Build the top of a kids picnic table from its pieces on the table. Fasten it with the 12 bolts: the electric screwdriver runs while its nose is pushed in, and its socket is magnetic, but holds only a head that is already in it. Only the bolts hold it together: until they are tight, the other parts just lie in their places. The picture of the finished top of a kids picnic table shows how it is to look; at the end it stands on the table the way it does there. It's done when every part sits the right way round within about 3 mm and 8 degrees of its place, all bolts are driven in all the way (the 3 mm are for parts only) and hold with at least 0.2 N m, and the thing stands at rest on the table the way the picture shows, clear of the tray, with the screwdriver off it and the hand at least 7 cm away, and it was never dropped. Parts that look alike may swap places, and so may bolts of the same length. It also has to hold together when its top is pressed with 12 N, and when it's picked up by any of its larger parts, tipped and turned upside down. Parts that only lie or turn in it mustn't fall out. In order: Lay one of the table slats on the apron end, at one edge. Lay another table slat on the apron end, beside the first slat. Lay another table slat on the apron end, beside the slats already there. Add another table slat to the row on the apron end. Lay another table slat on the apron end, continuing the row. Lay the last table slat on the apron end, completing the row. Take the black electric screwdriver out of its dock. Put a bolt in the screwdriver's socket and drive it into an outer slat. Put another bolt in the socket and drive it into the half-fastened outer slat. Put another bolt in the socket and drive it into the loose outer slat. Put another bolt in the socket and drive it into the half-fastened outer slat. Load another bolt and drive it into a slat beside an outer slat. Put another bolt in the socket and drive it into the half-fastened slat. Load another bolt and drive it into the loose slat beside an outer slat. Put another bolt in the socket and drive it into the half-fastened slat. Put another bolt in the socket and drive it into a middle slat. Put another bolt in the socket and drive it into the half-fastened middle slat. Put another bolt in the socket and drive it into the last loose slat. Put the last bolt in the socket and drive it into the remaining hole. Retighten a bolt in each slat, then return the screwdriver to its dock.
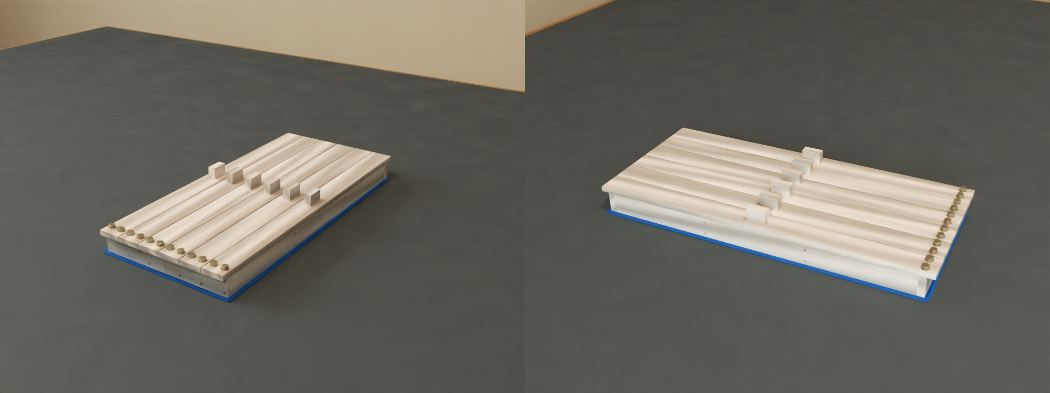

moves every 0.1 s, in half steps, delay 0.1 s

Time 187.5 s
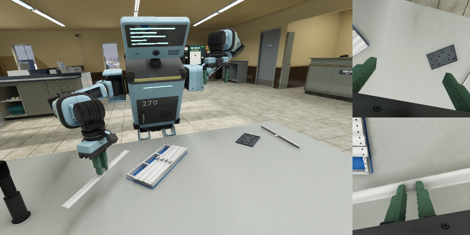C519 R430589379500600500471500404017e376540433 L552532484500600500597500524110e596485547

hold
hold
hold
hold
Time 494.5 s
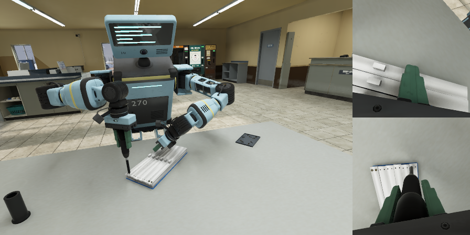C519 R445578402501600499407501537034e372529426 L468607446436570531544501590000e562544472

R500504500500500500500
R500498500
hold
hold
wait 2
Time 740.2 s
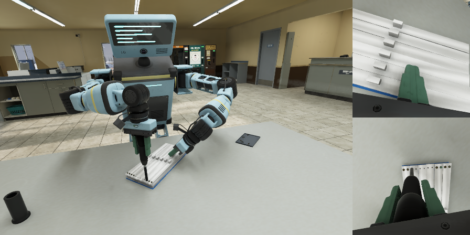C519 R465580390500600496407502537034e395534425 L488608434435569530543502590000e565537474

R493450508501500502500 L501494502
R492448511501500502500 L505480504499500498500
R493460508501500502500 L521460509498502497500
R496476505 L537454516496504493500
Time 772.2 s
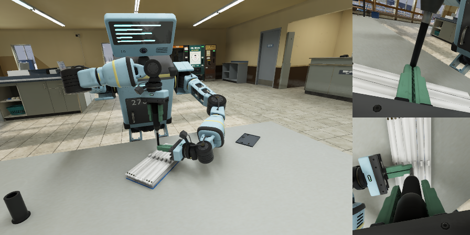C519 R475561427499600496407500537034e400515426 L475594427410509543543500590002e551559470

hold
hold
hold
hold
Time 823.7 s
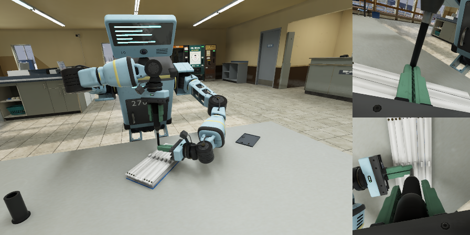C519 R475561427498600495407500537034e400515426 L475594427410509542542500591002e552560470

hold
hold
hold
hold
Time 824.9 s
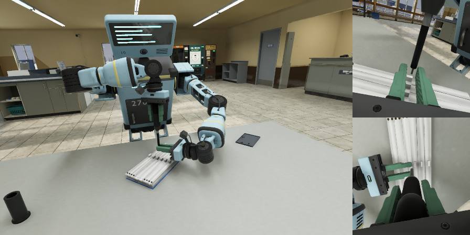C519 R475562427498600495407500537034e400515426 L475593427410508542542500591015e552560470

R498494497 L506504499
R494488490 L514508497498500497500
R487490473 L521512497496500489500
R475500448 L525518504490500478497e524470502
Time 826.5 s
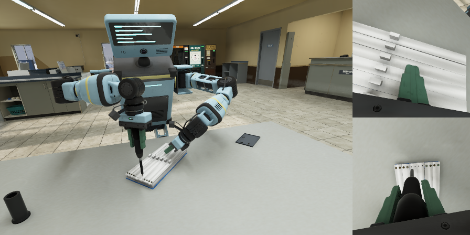C519 R460575394499600494407501537034e389524425 L483606437434569530543502590000e565536474

R500498500
hold
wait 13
R499500498
R499502494
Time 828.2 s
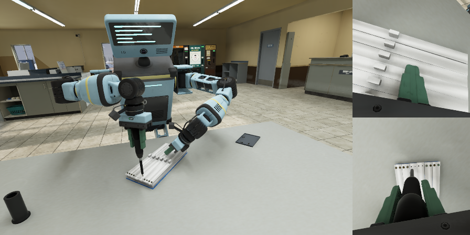C519 R460575394499600494407501537034e389524425 L483607437435569530543501590000e565537473

R498504492
R498504492
hold
R500500500
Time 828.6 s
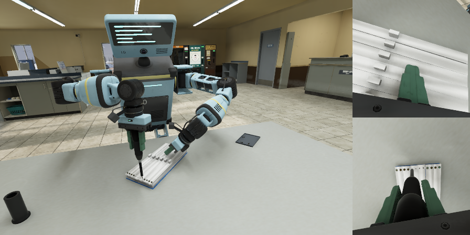C519 R460576393499600495407501537034e389524425 L483607437435569530543501590000e565537473

R501502502
R500502500
R500502500
hold
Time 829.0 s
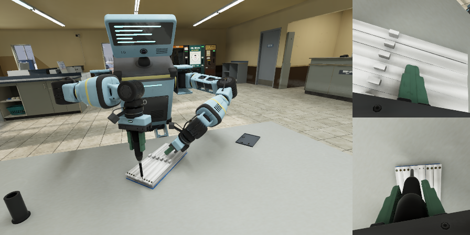C519 R460577393499600494407501537034e389525425 L483607437435569530543501590000e565537473

R500502500
R500502500
R498504501
R498504501
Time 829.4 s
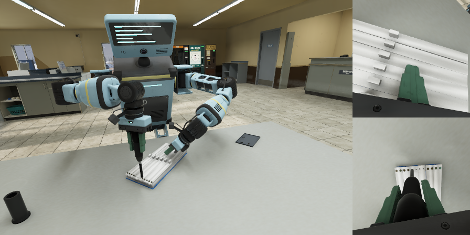C519 R460577393499600494407501537034e389525425 L483607437435569530543501590000e565537473

hold
R500502500
R500504500
R500504500
R500498500
hold
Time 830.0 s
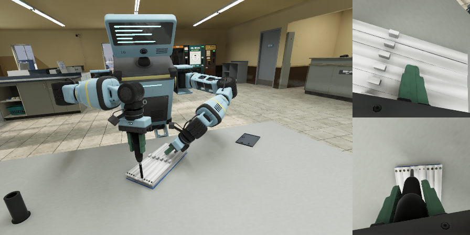C519 R460578393499600494407501537034e389526424 L483607437435569530543501590000e565537473

hold
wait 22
R499500498
R500500496 L500502500
R501500497
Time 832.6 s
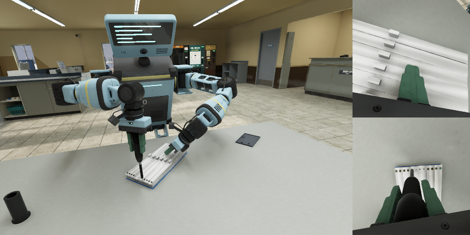C519 R460578393499600495407501537034e389526424 L483607437435569530543501590000e565537473

R504500503
hold
R500500504
R497500504
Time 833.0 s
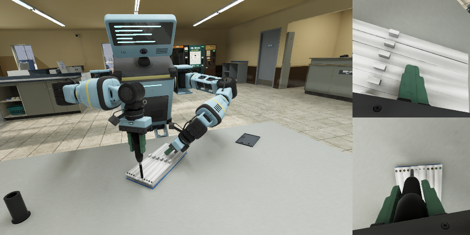C519 R460578393499600495407501537034e389526424 L483608437435569530543501590000e565537473

R497500502
R496500500
R496500497
R498500497
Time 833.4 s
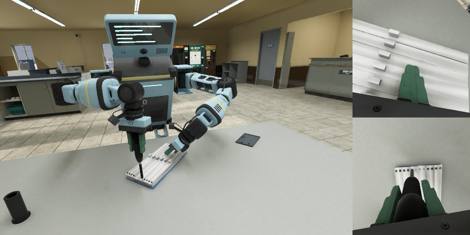C519 R460578393500600494407502537034e388526424 L483608437434569530543501590000e565537473

R500500496
R501500497
R502500499
R503500501
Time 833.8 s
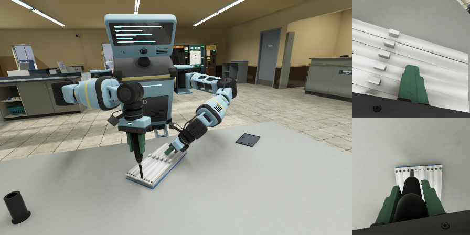C519 R460578392500600495407501537034e389526424 L483608437435569530543501590000e565537473

R502500503
hold
R499500503
R498502501
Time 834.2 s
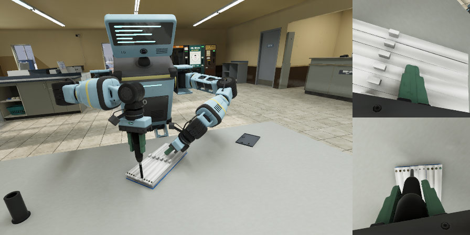C519 R460578393499600494407501537034e389526424 L483608437435569530543501590000e565537473

R496502500
R497502499
R499502498 L500502500
L500504500
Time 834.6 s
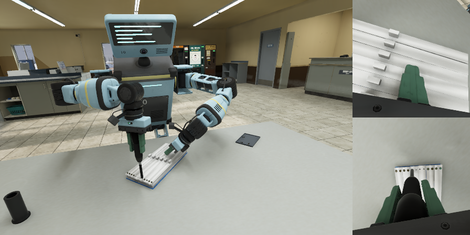C519 R460578393500600494407502537034e388526424 L483608437434569530543501590000e565537473

L500504500
L500504500
L500504500
hold
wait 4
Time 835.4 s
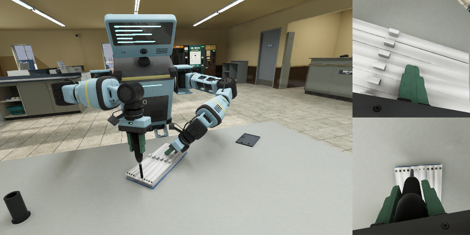C519 R460578393500600494407502537034e389526424 L483608437434569530543501590000e565537473

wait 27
R500506500
R500508500
R500508500
R500508500
R500508500
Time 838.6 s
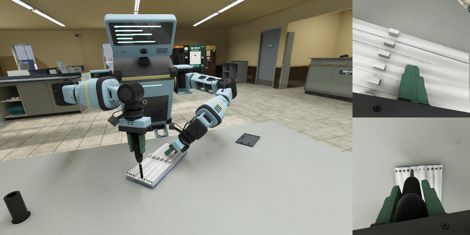C519 R460579393500600494407502537034e389526424 L483608437434569530543501590000e565538473

R500510500
hold
hold
R500510500
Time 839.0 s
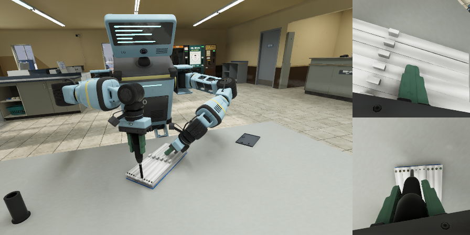C519 R460579393499600494407502537034e389526424 L483608437434569530543501590000e565538473

hold
hold
hold
R499510498
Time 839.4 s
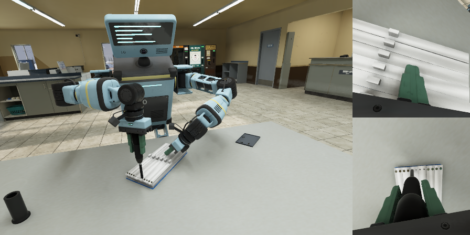C519 R460579393499600494407502537034e389526424 L483608437434569530543501590000e565538473

hold
R500510500
R500510500
hold
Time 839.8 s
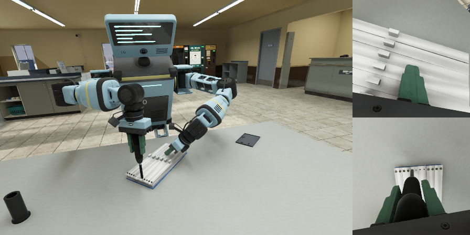C519 R460579393500600494407502537034e389527424 L483608437434569530543501590000e565538473

hold
hold
R500510500
hold
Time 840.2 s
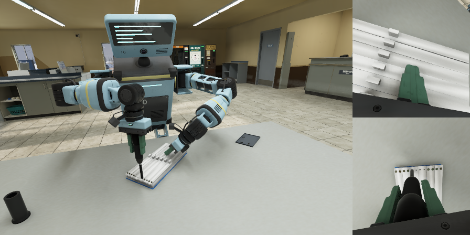C519 R460580393499600494407502537034e389527424 L483608437434569530543501590000e565538473

hold
R499510498
hold
R500510500
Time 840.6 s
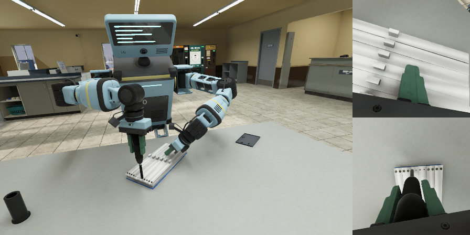C519 R460580393499600494407502537034e389527424 L483608437434569530543501590000e565538473

R500510500
hold
hold
R500510500
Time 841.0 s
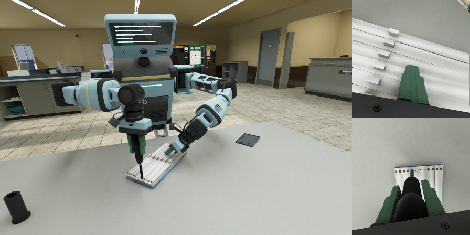C519 R460580393499600494407502537034e389527424 L483608437434569530543501590000e565538473

hold
hold
R499510498
hold
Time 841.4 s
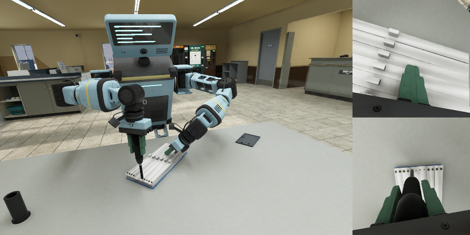C519 R460580393499600494407502537034e389527424 L483608437434569530543501590000e565538473

R500510500
R500510500
hold
hold
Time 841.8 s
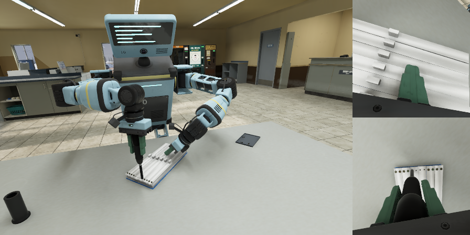C519 R460580393499600494407502537034e389527424 L483608437434569530543501590000e565538473

hold
R500510500
hold
hold
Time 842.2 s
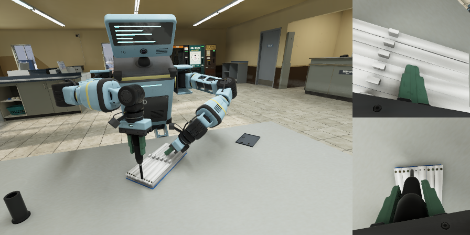C519 R460580393499600494407502537034e389527424 L483608437434569530543501590000e565538473

R500510500
hold
hold
hold
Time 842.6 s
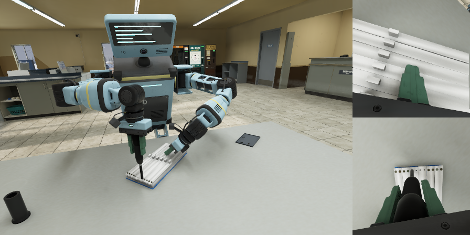C519 R460580393499600494407501537034e389527424 L483608437434569530543501590000e565538473

hold
hold
hold
hold
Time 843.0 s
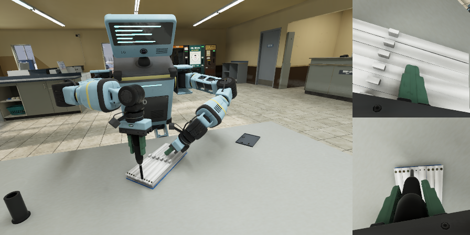C519 R460580393499600494407501537034e389527424 L483608437434569530543501590000e565538473

hold
Re505578502
hold
hold
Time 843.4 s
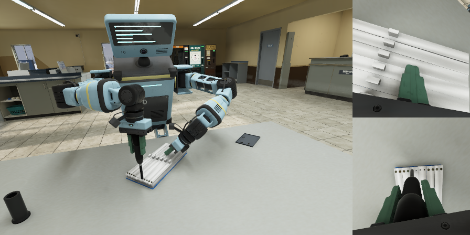C519 R460580393499600494407501537034e389532424 L483608437434569530543502590000e565537473

R499510498
hold
hold
hold
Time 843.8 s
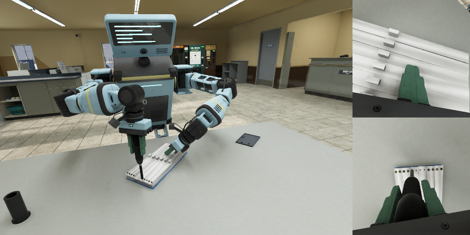C519 R460581393499600494407502537034e390536425 L483608437434569530543502590000e565537473

hold
hold
hold
hold
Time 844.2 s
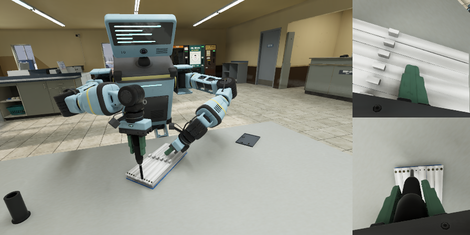C519 R460581393499600494407502537034e390536425 L483608437434569530543501590000e565537473

hold
hold
R499506498
R499498498
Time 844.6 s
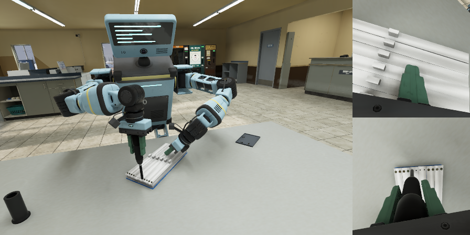C519 R460581393499600494407502537034e390536425 L483608437434569530543501590000e565537473

R498486501
R497474502
R494458506 L500496500
R492446509499500503500 L501484502
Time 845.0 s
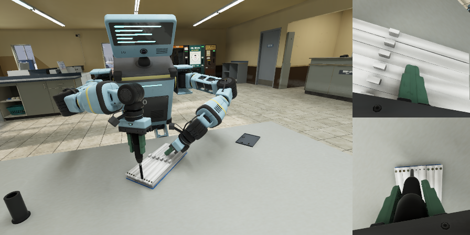C519 R460578393499600494407502537034e389535424 L483608437434569530543501590000e565537473

R492454511 L509464504499492498500
R495468507e496474500 L520450507498482497500
R497484504 L529458511497474495500
L538476515498468492500
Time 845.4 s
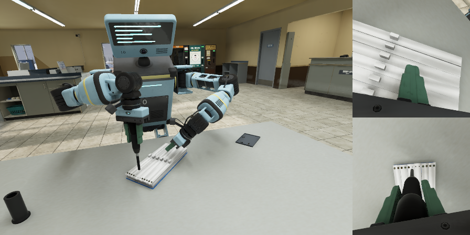C519 R458569395498600494407500537034e388530424 L485601438434570525537501593000e569532477

L543494515500466491500
L546500513500464491500
L546502516500464491500e534464548
L547502517500464491500
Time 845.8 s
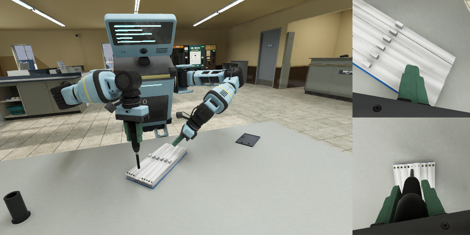C519 R458569395498600494407501537034e388529424 L494598441434575507512501599000e579525487

L546504516500464491500e531480551
L546506516501464490514e533498555
L547504515501464490506e531504556
L548502516501464490500e529506559
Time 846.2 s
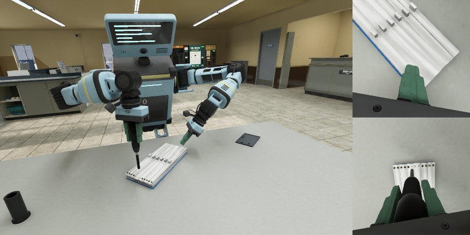C519 R458569395498600494407501537034e388529424 L504599444440579490485501599000e585520498

Re500494500 L547500517502464492500e526512559
L547502517504462491505e524522560
Re501486502 L547500515504462491500e522522559
L550508520507464492500
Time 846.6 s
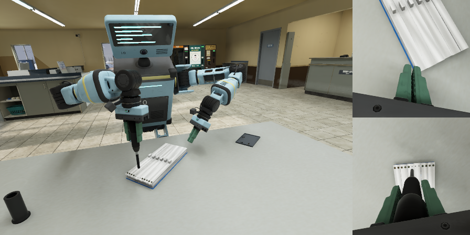C519 R458567394499600493407501537034e388529424 L514599448450583475459502591004e591522512

L550500515504464491500
L548510521507464492500
L548504519505462493500
L548502519506464494500
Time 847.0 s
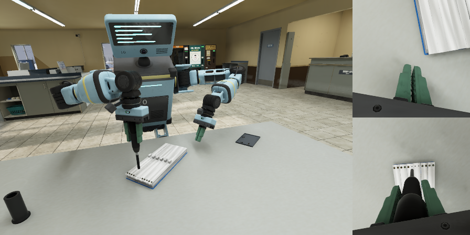C519 R458569395498600494407500537034e388529424 L525600452463587467436502577004e595526523

L548502521508464493500
L548504521508464493504
L548504521509464495500
L548504521509464495500
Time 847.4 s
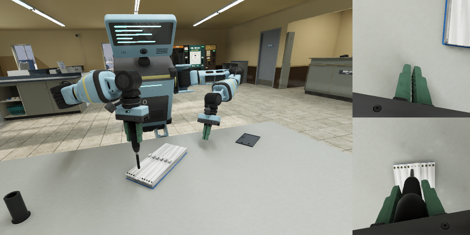C519 R458569395498600494407501537034e388529424 L535601456477590463417502556006e596528533

L548504521509464495500
L547504522509464495500
L548502524510464497500
L548502524510464497500
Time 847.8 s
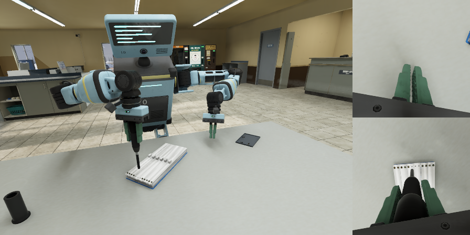C519 R458569395498600494407501537034e388529424 L546602461490593465405502531006e596530540

L548502524508464498500
L547502522509464500503
L545502523509464500500
L546504525509464500500
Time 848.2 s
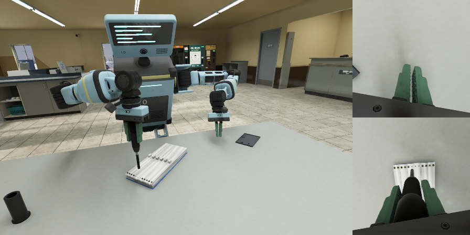C519 R458569395498600494407501537034e388529424 L556602466500595470400501505007e596532547

L548504524510462501500
L547502522510462501500
L545500523510464501500
L546502525510464501500
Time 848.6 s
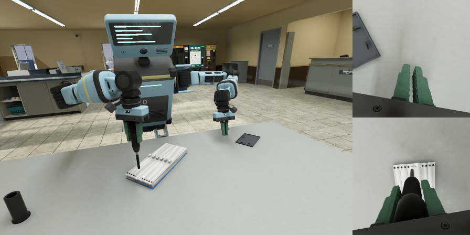C519 R458569395498600494407501537034e388529424 L566603471506597477403501477007e595533552

L544502526508464502500
L543502524509464504500
L543502524509464504500
L543502524507464505500
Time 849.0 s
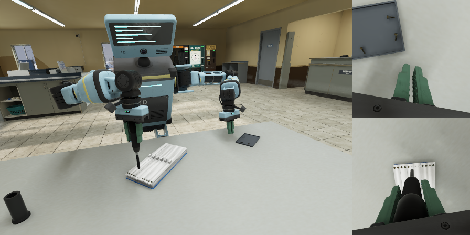C519 R458569395498600494407501537034e388529424 L576603476509599486413501451007e594533556

L544502526507464505500
L544502526507464505503e495512516
L543502524507464505500
L542502522506464506500
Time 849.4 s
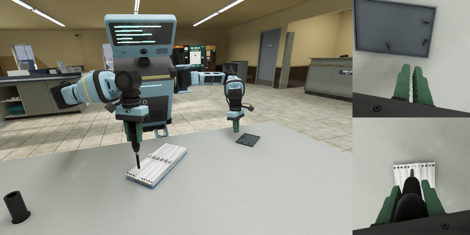C519 R458569395498600494407501537034e388529424 L586604482508600494429502430010e593535560

L540508521506466506500
L536522519504468507500
L526530513503478505500
L513530507501490502500
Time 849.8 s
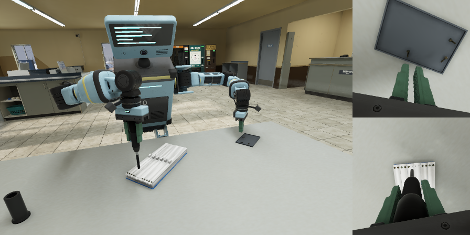C519 R458568395498600494407501537034e388529424 L594606486503600500449501414010e593536562

L504520503
hold
L500500500500500500500
hold
